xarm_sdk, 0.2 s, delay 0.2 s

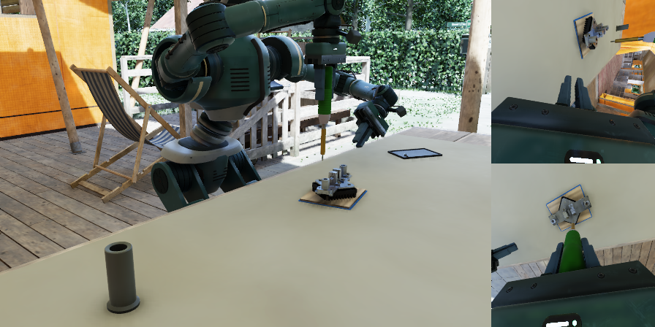R 417 -73 253, 1 0 -100, 1 -100 0, 32. L 379 185 88, 3 -83 -56, -36 -53 77, 9. Base. Camera 1005 -1003 379, -65 71 -26, 74 67 -1
right.set_servo_cartesian([417.1, -72.8, 252.9, 179.8, -0.3, 0.4])
right.set_gripper_position(244)
left.set_servo_cartesian([378.5, 184.7, 88.0, 126.0, -18.6, -11.0])
left.set_gripper_position(73)
base.move(0.0, 0.0, 0.0)

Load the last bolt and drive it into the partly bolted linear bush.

right.set_servo_cartesian([446.2, -127.8, 240.4, 179.6, -0.4, 0.3])
right.set_gripper_position(0)
left.set_servo_cartesian([392.7, 238.2, 84.7, 138.6, 10.6, 13.7])
left.set_gripper_position(75)
